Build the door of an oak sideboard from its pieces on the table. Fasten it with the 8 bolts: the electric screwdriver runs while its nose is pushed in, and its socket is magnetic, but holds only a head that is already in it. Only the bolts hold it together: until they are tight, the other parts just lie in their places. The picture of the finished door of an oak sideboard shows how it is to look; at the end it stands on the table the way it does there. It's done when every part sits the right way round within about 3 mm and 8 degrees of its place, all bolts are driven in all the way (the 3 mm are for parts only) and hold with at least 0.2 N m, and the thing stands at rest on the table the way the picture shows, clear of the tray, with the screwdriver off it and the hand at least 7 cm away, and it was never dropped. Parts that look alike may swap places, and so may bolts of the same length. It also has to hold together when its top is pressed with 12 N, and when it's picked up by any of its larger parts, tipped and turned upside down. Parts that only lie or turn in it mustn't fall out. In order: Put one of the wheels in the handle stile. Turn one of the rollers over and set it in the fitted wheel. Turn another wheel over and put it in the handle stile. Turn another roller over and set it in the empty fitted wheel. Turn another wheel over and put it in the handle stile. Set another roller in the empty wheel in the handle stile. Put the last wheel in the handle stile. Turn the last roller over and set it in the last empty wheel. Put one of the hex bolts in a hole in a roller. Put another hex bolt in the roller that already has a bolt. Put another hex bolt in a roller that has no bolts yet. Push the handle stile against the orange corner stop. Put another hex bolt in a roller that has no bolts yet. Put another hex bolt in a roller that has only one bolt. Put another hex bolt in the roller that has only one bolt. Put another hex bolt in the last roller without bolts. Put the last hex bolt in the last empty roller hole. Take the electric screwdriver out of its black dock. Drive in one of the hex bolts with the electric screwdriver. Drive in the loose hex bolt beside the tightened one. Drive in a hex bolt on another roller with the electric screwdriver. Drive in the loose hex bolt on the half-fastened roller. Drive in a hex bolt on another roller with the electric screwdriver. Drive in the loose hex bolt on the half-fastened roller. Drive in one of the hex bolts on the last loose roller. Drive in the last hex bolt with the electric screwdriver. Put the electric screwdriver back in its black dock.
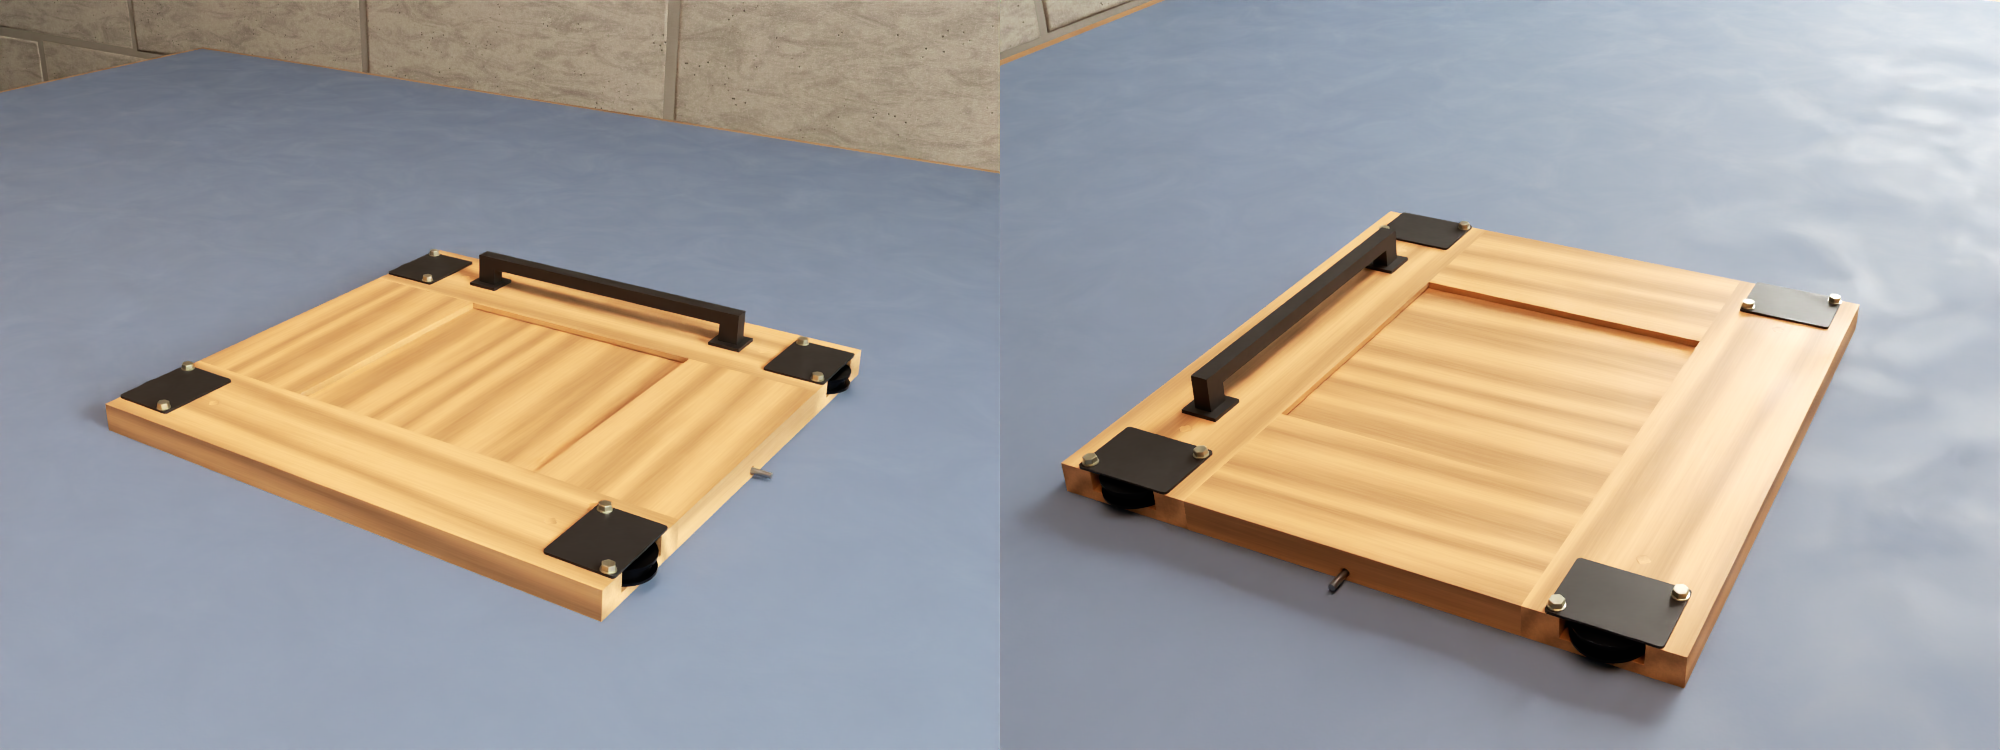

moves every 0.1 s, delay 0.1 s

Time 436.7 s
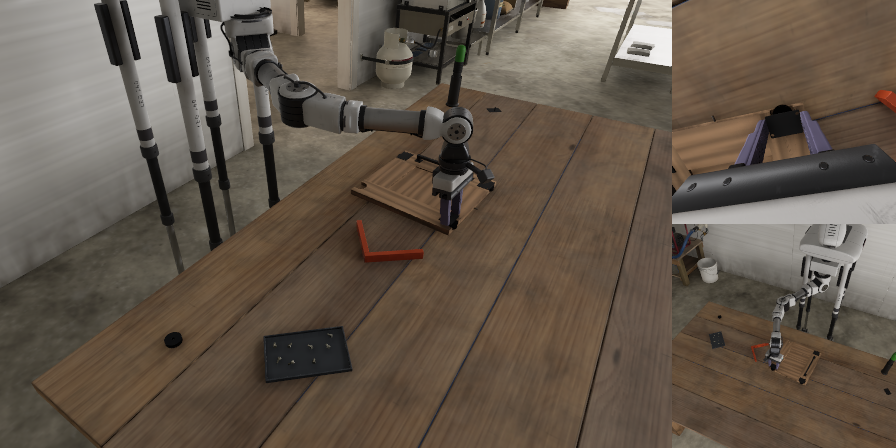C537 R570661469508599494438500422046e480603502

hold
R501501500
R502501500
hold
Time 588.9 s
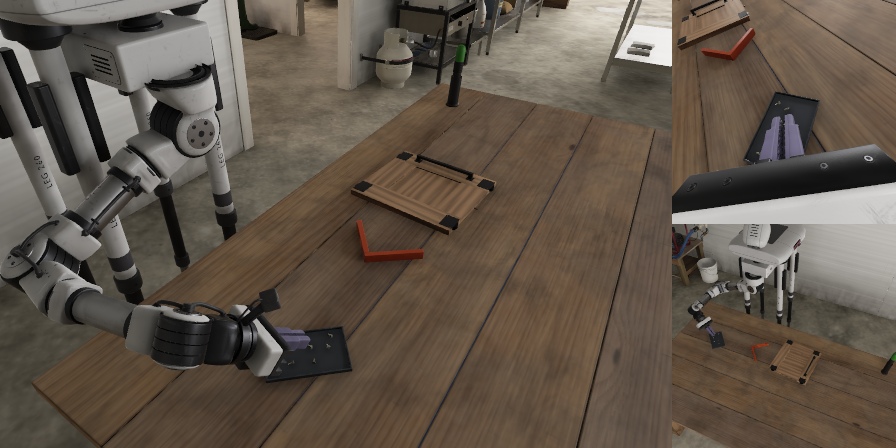C537 R489651370565565539551501414005e373626392

R518494481495536514500
R517495482497536514500
R517496482499536514500
R516498482501537514500
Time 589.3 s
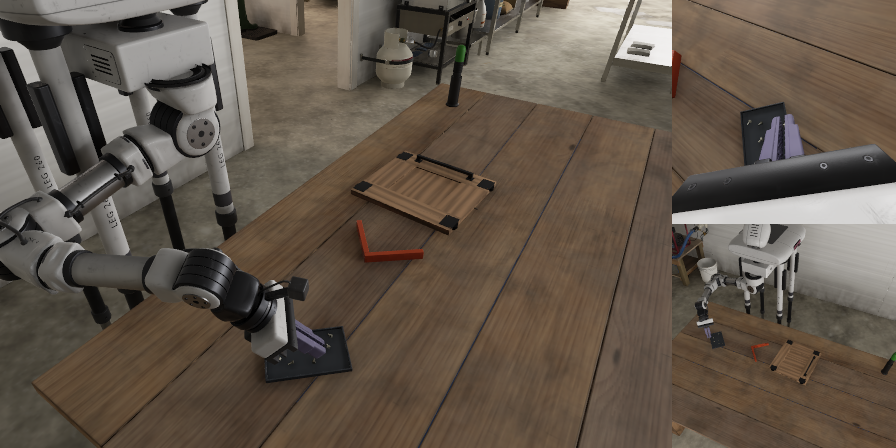C537 R495649363562578506508501400005e373612387

R516499481503537515500
R517499480504537514500
R518499481506536513500
R519500482508536512500
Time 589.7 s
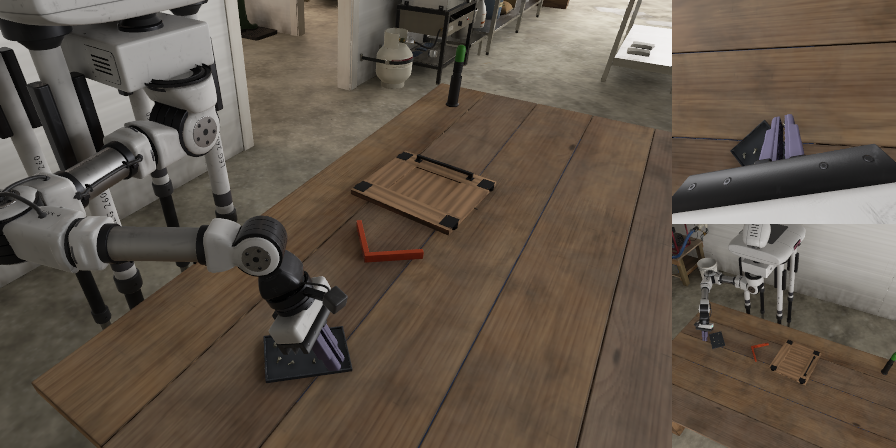C537 R503649355538591480452501412005e394593374

R518501482510536512500
R518503482511537510500
R518503482511536508500
R518503483512536507500
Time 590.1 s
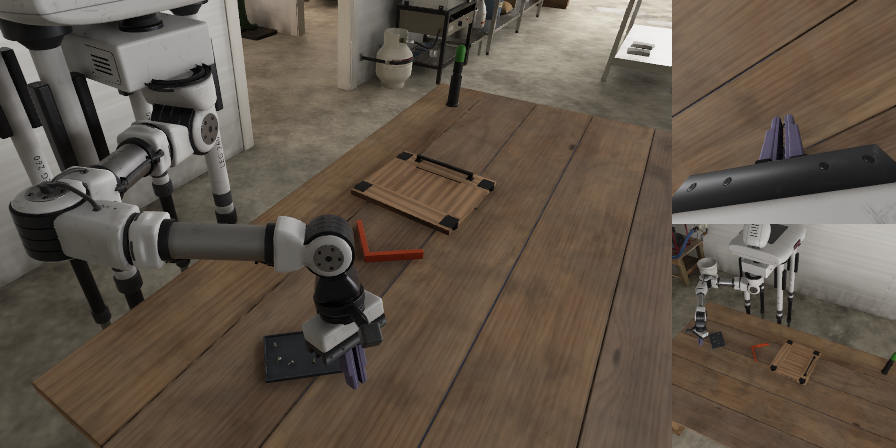C537 R511649347512598481415501448005e416589369

R517504483514536505500
R517507483514536503500
R516507482514535501500
R515507483513533500500
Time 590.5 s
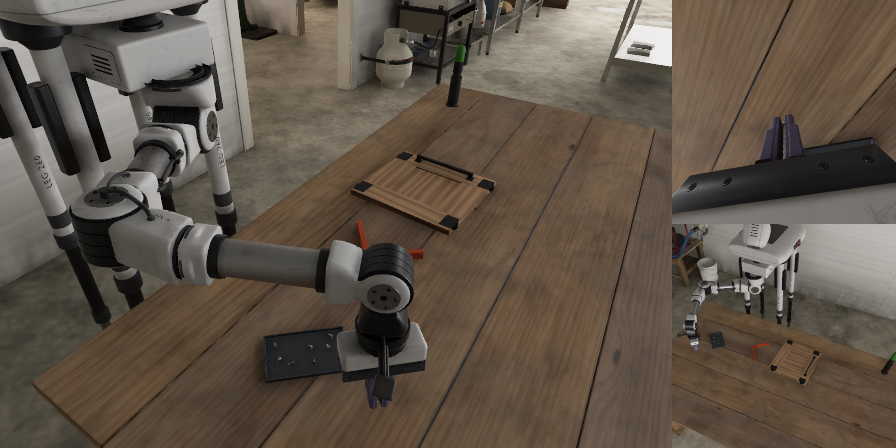C537 R517651341501600496401500490005e430591368

R513506485511529498500
R512505488509524498500
R509503491507518498500
R506502494504512498500
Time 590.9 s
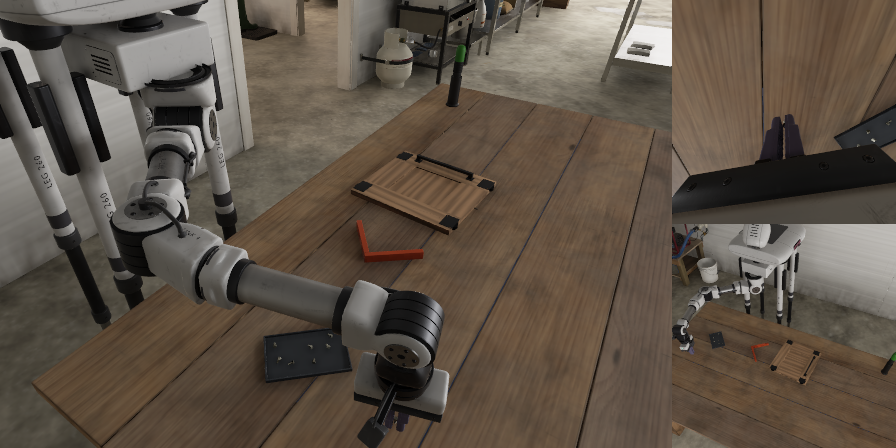C537 R523654334504599514406499535005e442595369

R503501496502506498500
hold
R500500500500500500500
hold
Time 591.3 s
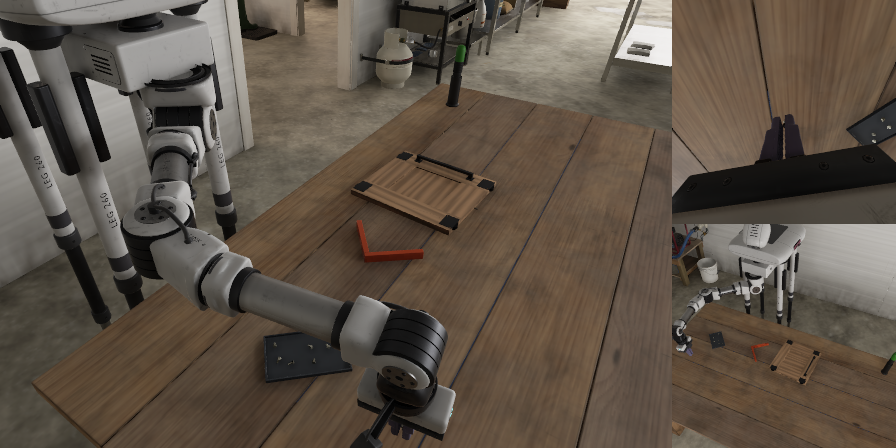C537 R524654333507598516409500542005e442596369

hold
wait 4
B500501500
B499504500
B498508500
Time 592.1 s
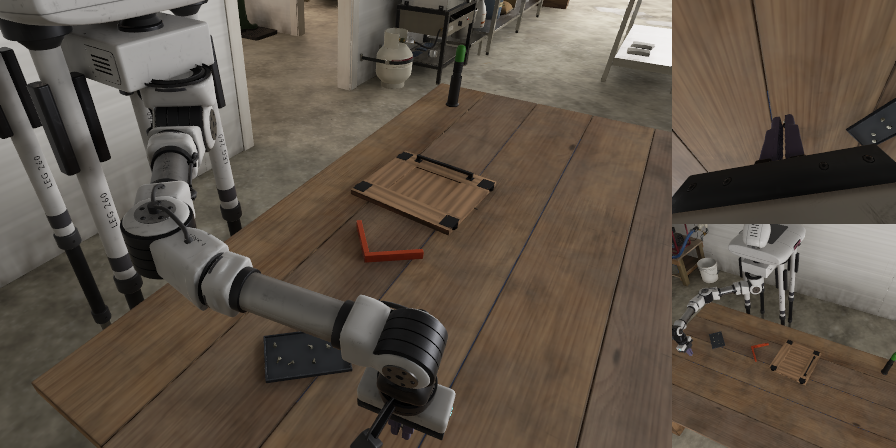C537 R524654333507598516409500542005e442596370

B496511500
B495515500
B494518500
B494522501
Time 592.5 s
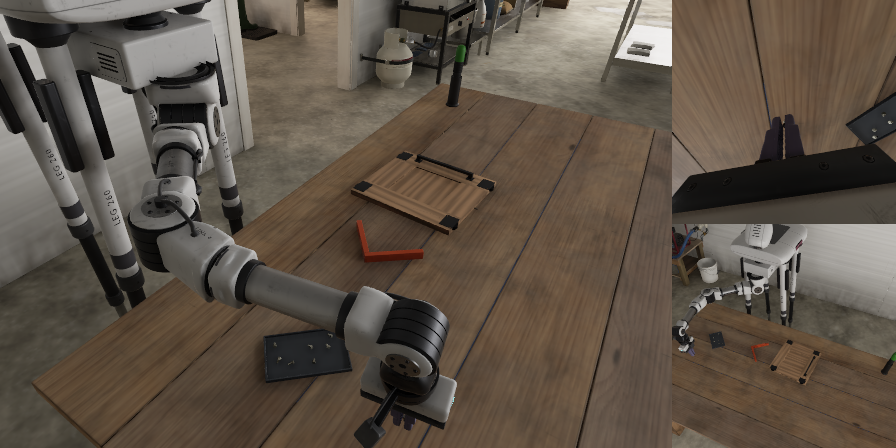C537 R526654338507598516409500542005e444596376

B493525501
B491528501
B490531500
R500500500 B490534500
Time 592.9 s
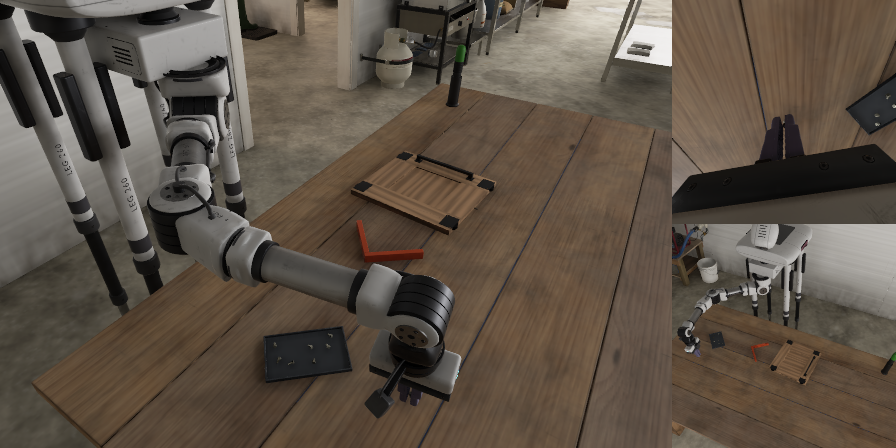C537 R530654349507598516409500542005e448596387

B489537500
B488539501
B487541501
B487542501
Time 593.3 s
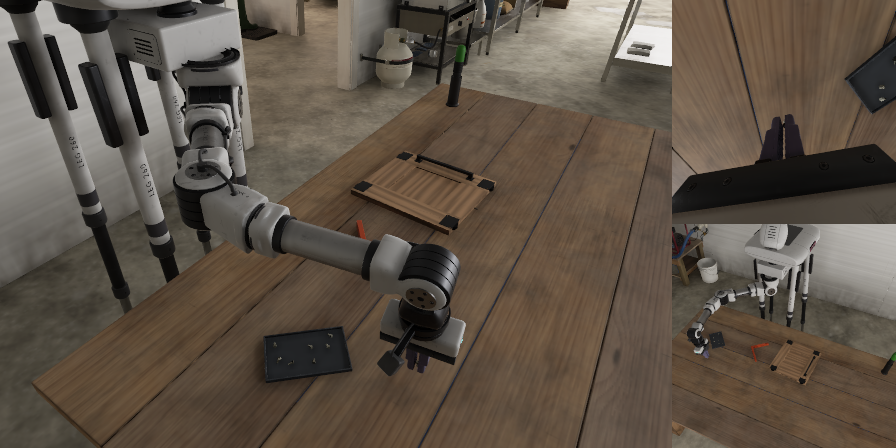C537 R534654362507598516409500542005e452596399

B487544500
B487545500
B486546501
B485547501
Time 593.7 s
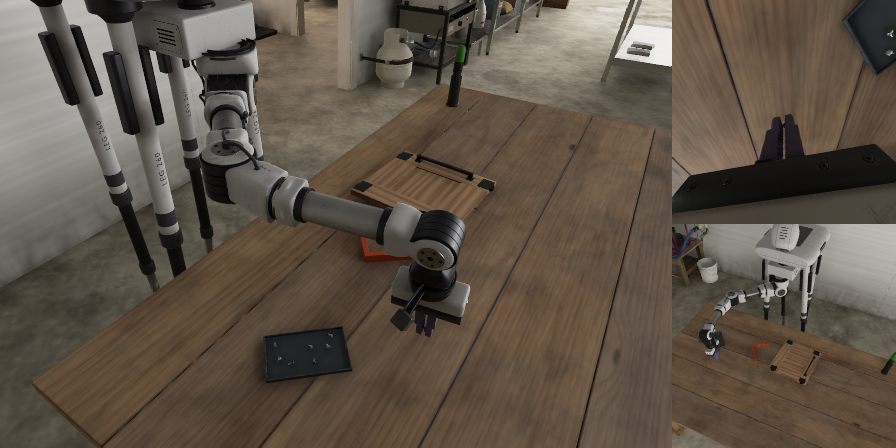C537 R541654382507599516409500542005e460596421

B485548501
B486548501
B486547501
B486547500
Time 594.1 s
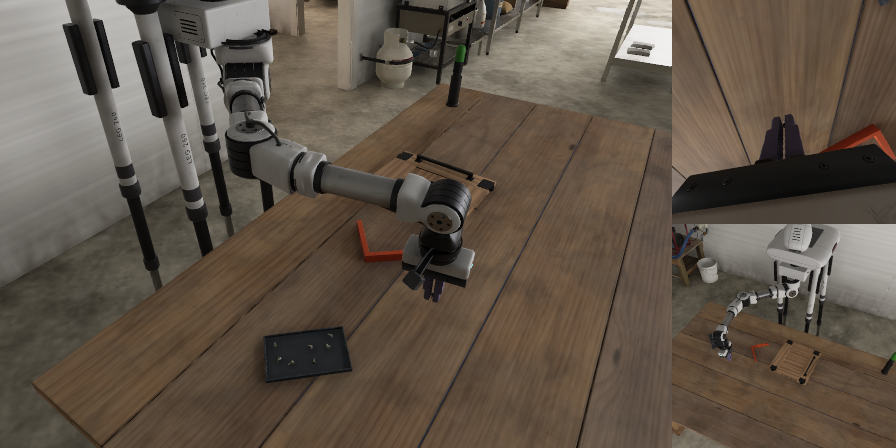C537 R548654403507599516409500541005e466596441

B486546500
B486545501
B486544501
B487543501
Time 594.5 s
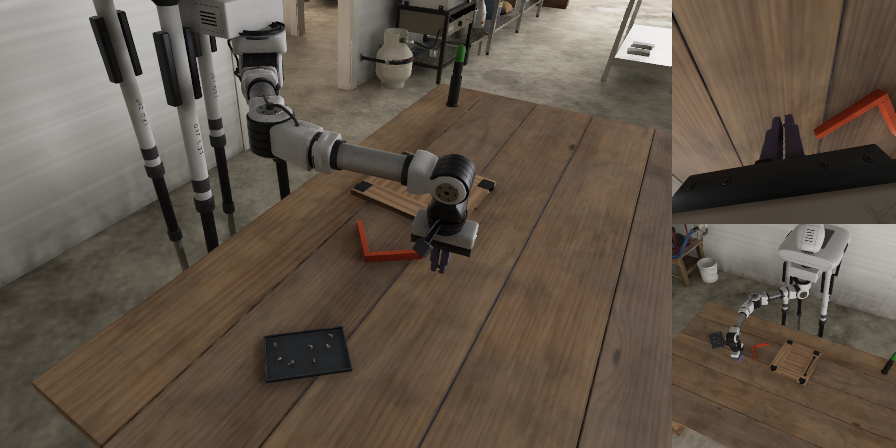C537 R554654422507599516409500541005e472596460

B488541500
B488538501
B489536501
B490534501
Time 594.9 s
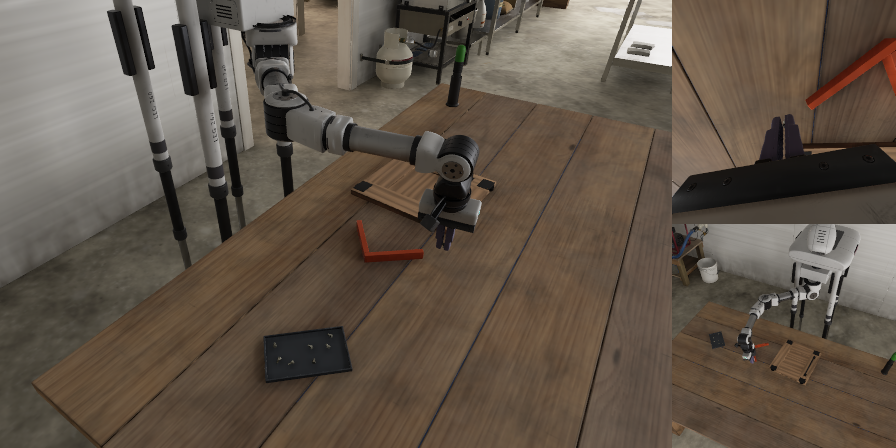C537 R559654436507599516409500541005e476596472

B491531500
B491528500
B492525500
B493521500
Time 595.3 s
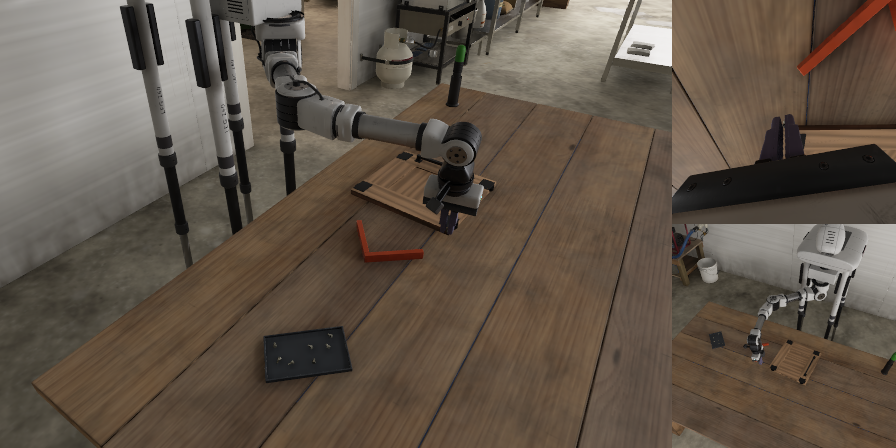C537 R563654450507599516409500541005e481596485

B495518500
B496514500
B497511500
B498507501
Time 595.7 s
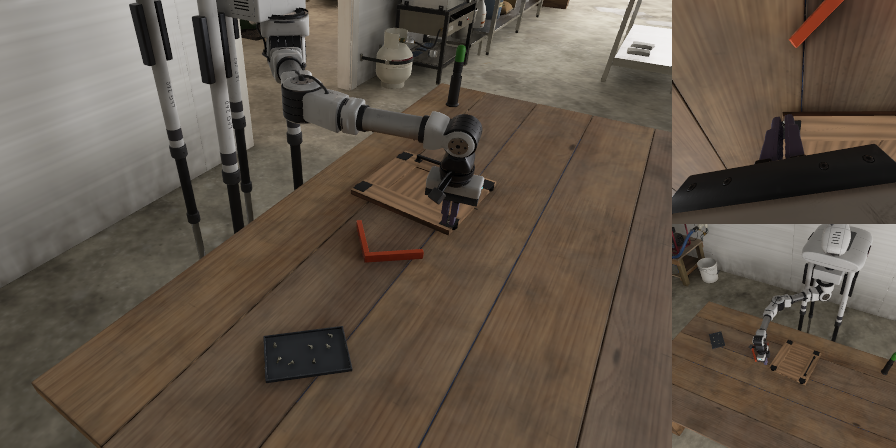C537 R566654457507599516409500541005e483596493

B499504501
hold
hold
hold
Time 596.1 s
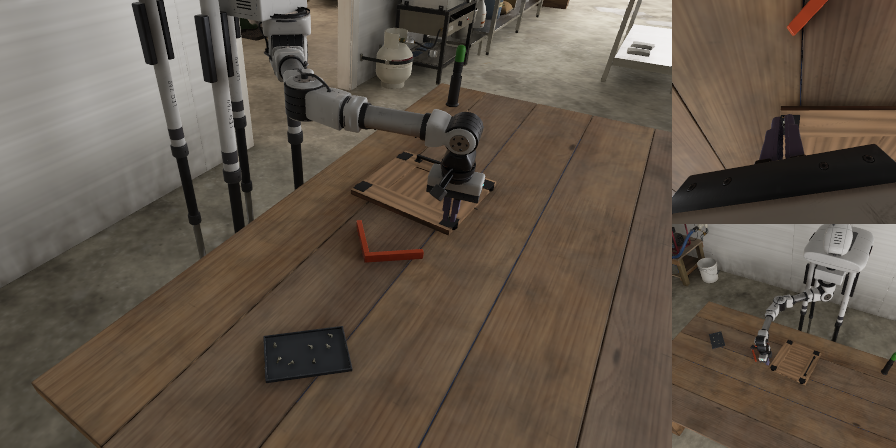C537 R567654460507599516409500541005e484596495

hold
hold
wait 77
R502504502
R505510506501500499500
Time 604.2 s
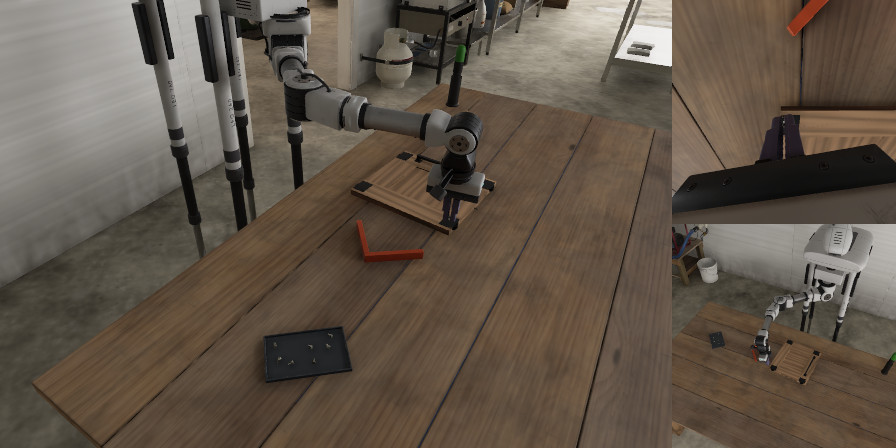C537 R567654459507598516409500541005e484596495

R506514507502500499500
R505514506
R503510503
R502507501
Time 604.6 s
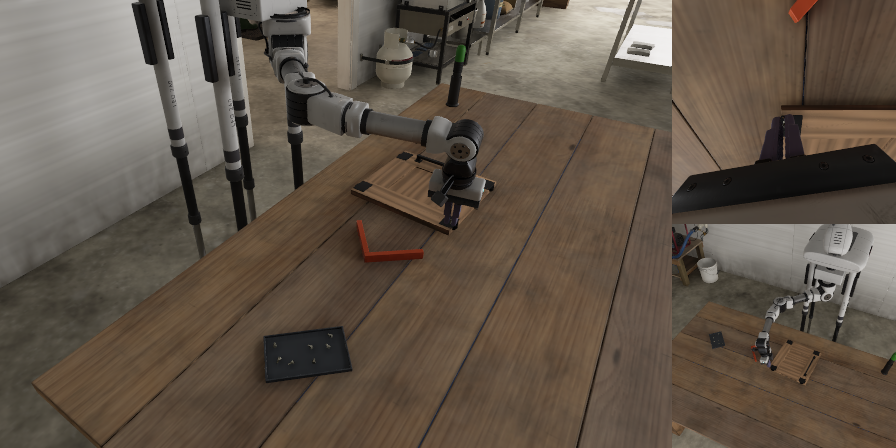C537 R569659462508598518409500541005e485599495

R500505500
R500504500
R499503499
hold
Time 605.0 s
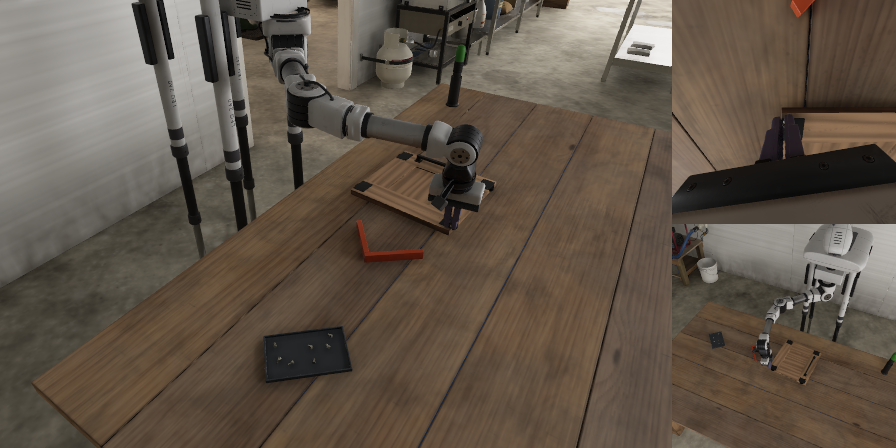C537 R569661462508598518409500541005e485600495

R500501500
hold
hold
hold
